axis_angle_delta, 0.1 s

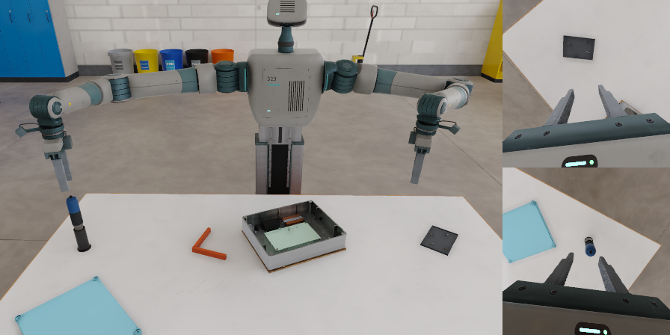R 519 -749 286, -1 0 -100, -96 -27 1, 62. L 436 444 257, 0 0 -100, 91 -42 0, 60. Base. Camera 1604 -135 896, -89 0 -46, 0 100 -1

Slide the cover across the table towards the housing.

right position: -0.1 -0.1 0.0
left position: -0.1 -0.1 0.1; rotation: 0.50 -0.86 0.06 0.1
base: -0.6 -2.6 3.4
